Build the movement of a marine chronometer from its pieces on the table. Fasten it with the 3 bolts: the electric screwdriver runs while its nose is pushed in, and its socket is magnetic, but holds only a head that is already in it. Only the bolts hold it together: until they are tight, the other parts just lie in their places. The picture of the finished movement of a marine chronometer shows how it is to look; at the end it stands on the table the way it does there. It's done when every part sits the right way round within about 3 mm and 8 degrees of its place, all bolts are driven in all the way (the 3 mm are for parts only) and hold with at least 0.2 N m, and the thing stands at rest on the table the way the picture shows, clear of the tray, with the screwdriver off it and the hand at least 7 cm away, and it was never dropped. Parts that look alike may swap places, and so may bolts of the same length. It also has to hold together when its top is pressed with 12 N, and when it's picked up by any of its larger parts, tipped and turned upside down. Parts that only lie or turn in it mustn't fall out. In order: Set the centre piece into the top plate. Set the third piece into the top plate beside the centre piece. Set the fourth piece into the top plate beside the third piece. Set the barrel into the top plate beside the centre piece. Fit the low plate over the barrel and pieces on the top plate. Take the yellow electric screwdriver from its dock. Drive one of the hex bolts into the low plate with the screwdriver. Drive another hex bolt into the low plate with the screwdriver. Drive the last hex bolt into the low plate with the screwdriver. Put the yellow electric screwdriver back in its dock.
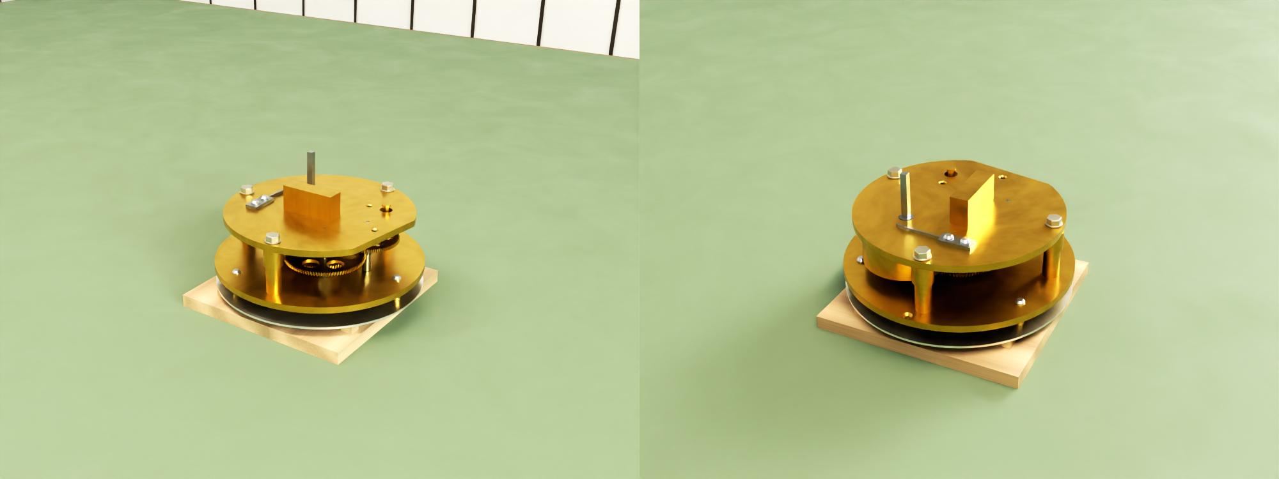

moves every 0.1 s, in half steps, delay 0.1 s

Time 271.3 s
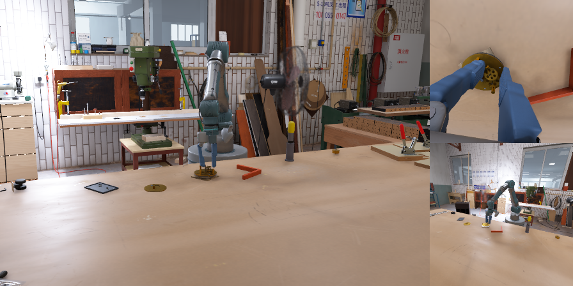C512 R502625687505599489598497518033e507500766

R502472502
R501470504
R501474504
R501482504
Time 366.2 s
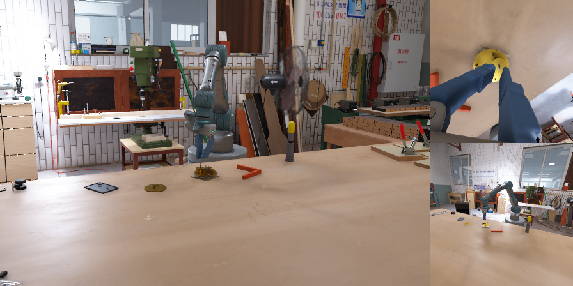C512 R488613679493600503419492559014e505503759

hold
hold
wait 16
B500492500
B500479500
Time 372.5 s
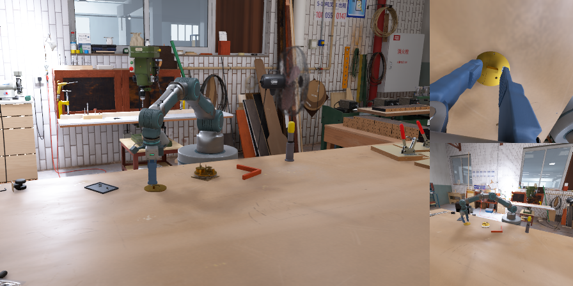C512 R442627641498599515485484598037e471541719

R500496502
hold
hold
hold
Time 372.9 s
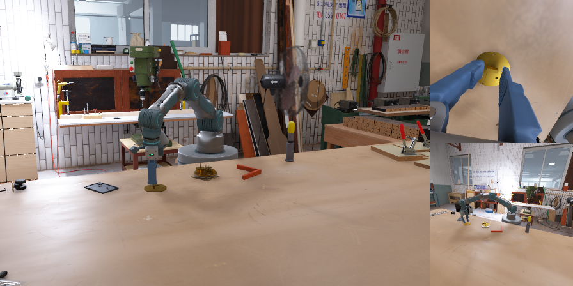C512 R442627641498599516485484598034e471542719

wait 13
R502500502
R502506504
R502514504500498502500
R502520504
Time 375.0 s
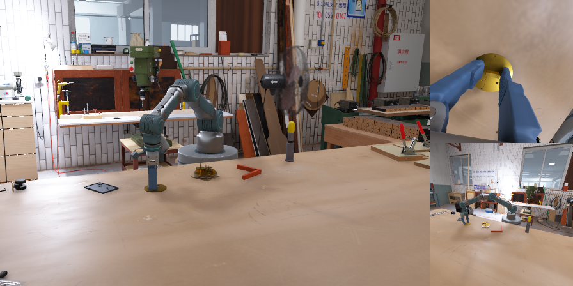C512 R442633641497599516484484597034e471543718

hold
hold
R502498502500500500482
hold
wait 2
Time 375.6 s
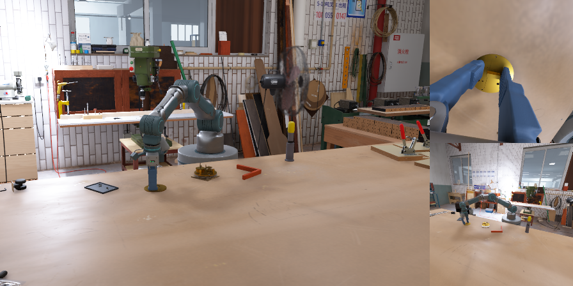C512 R442633641497599516484484597034e471544718

hold
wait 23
R502494504
R502488504498502500500
R506480504498510500500
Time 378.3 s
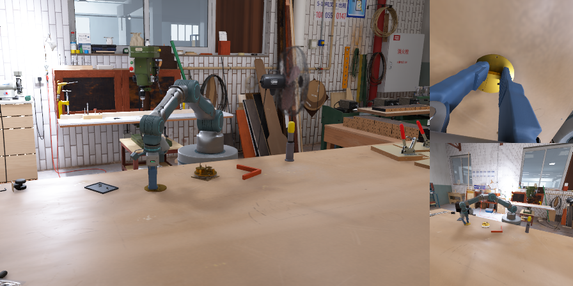C512 R442633641497599516484484597025e471544718

R510472506498518500500
R516466510500532500500
R522466516500544500500
R530470521500554500500
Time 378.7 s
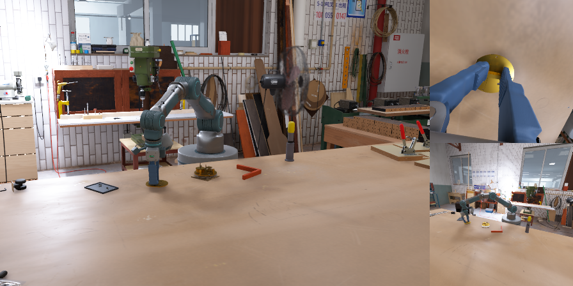C512 R444628642499599516502484599025e472540720

R533474524500562500500
R534476523499566498500
R533478521499564498500
R534480522500564500500
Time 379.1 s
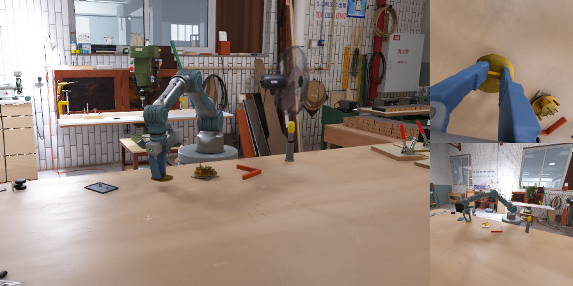C512 R451623647506599514546485588025e474533724

R534482522500564500500
R532482522500564500500
R530480520498566499500
R530480519498566499500
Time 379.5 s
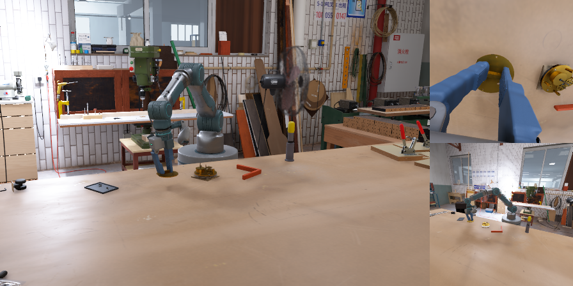C512 R458620651512599509581485556025e476525730

R530480521500564500500
R531484521500564500500
R531486520500564500500
R531484520500564500500
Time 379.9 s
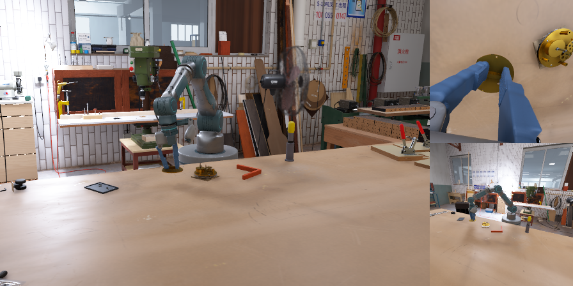C512 R465618655514599502598485512025e479517737

R529484521500564500500
R530484519500566500500
R531484520500566500500
R531484521501564502500
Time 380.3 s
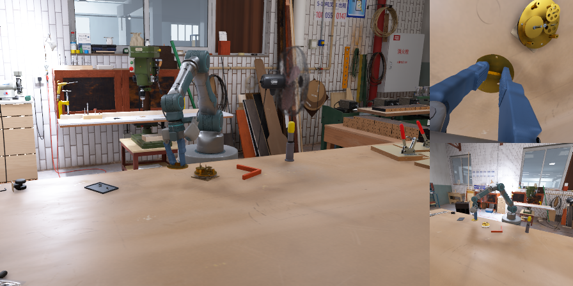C512 R471615658514599495592485464025e483511744

R529484522501564502500
R528486524500564500500
R528486523499564501500
R528486523499564502500
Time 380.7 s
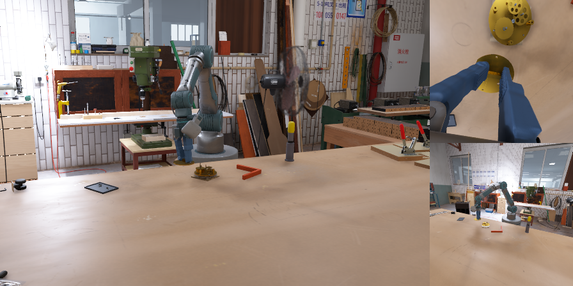C512 R477613663509599489566486426025e487505751

R529486521500564500500
R531488523500564500500
R530488523502564501500
R530488522502564500500
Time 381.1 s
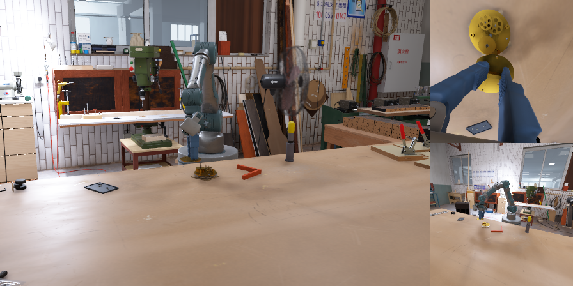C512 R483611667503599486524485404025e492501758

R528488522500564500500
R527492525500564500500
R528494524500562500500
R525502522502558499500
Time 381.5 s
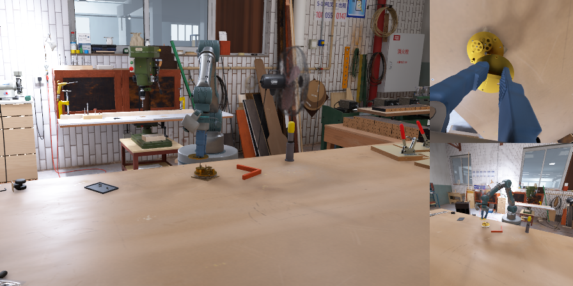C512 R489609672496599486478485404025e496498763

R523506519500552500500
R518514516500540500500
R513518513500528500500
R506520508502514499500
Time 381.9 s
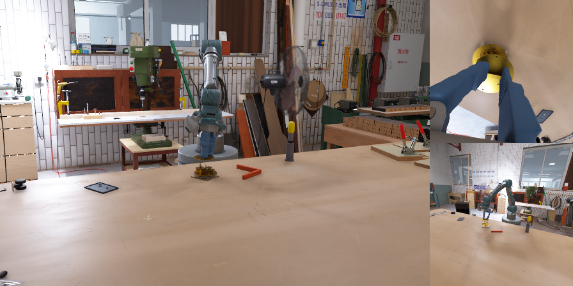C512 R493612675491599488446485417025e498498764

R504516505
R500510503500502500500
R500506503
hold
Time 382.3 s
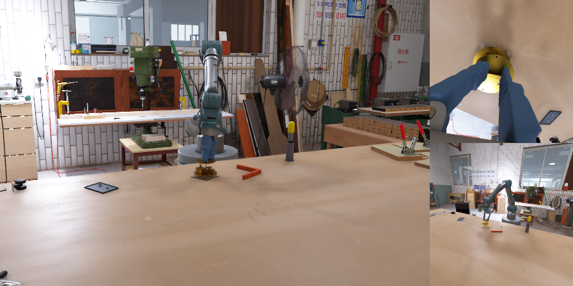C512 R494616675491599489443486419025e499499762

hold
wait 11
R501498501
R503502500
R504502502
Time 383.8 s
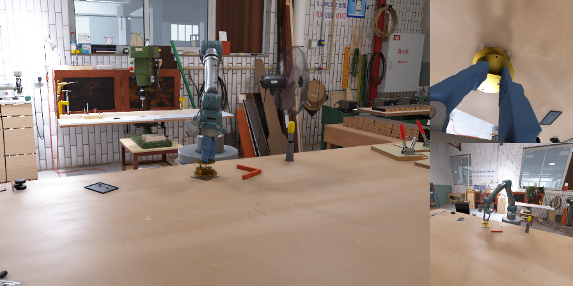C512 R494616675491599488443486419025e499499761

R503500503
hold
R500498503
hold
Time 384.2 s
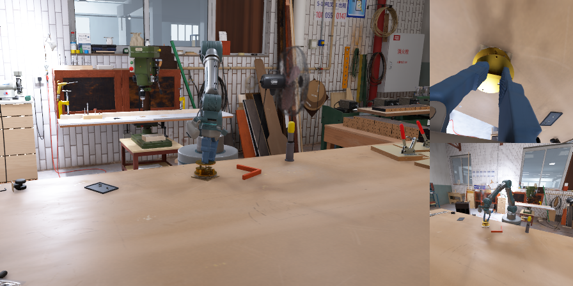C512 R494617675491599488443485419025e499499761

R500498500
hold
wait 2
R501496504
hold
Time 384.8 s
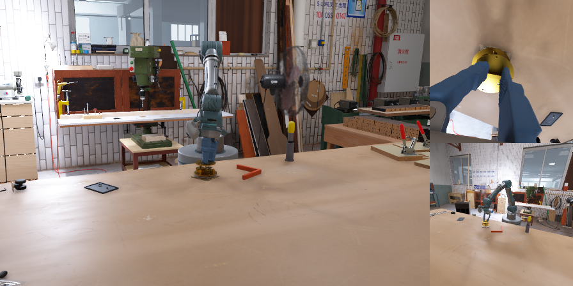C512 R494618675491599488443486419025e499499760

hold
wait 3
R501498501
R500500503
R500502503
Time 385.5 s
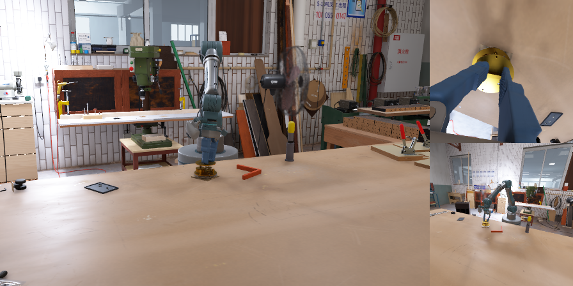C512 R494618675491599488443486419025e499499760

R501506504
R501508504
R501506504
R500504503
